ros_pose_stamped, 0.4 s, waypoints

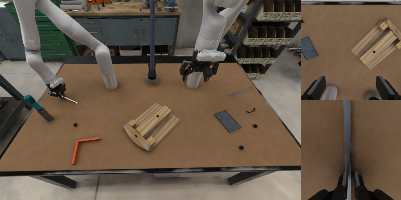R 187 -673 30, -1 1 -100, 89 -45 -1, 11. L 426 174 379, 1 0 -100, 0 -100 0, 85. Camera 879 -33 772, -65 1 -76, 2 100 0
right_pose: {position: {x: 0.1865, y: -0.6733, z: 0.0299}, orientation: {x: -0.852, y: -0.523, z: 0.001, w: 0.004}}
right_gripper: {position: 0.0109}
left_pose: {position: {x: 0.4256, y: 0.1742, z: 0.3785}, orientation: {x: -1.000, y: -0.001, z: -0.003, w: 0.001}}
left_gripper: {position: 0.0854}

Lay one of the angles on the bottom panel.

right_pose: {position: {x: 0.1866, y: -0.6732, z: 0.0279}, orientation: {x: -0.852, y: -0.523, z: 0.002, w: 0.003}}
left_pose: {position: {x: 0.4257, y: 0.1742, z: 0.3784}, orientation: {x: -1.000, y: -0.001, z: -0.003, w: 0.001}}
